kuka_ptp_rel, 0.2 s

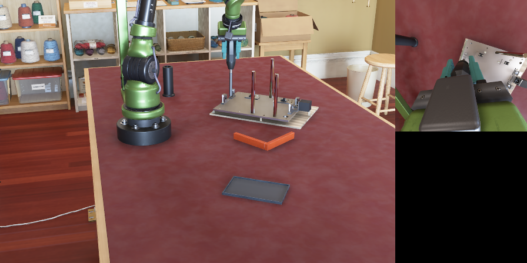R joints -50 11 -29 110 -133 -60 124, 347 232 186, 8 37 -93, 98 -22 0, 37. Camera -162 -1522 617, 20 91 -37, 98 -22 -1

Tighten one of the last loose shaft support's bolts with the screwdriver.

PTP_REL {A1 0.03, A2 0.09, A3 0.00, A4 -0.31, A5 0.04, A6 -0.26, A7 0.18}
GRIP(20.4)
